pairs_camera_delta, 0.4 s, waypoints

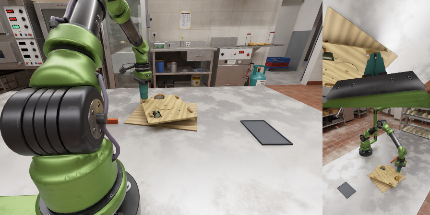R -83 -55 721, 1 90 43, -56 -35 75, 5. Camera 314, -1 -90 -43

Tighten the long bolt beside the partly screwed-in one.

position x=+1 y=+1 z=-3 rotation rx=+0.6 ry=+31.4 rz=+14.8 grip=+1
